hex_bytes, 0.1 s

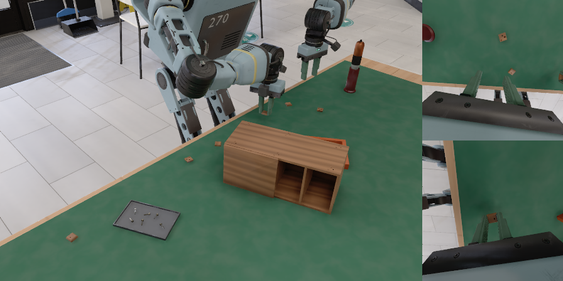R 189 708 1184, 1 100 0, 88 -1 -48, 20. L 365 639 1329, 0 100 0, -82 0 -57, 46. Base. Camera 752, 0 58 82, 100 1 0

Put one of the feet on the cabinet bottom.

736889778800800800E7D7F98EA8BB7EB7EF90E93F800800800
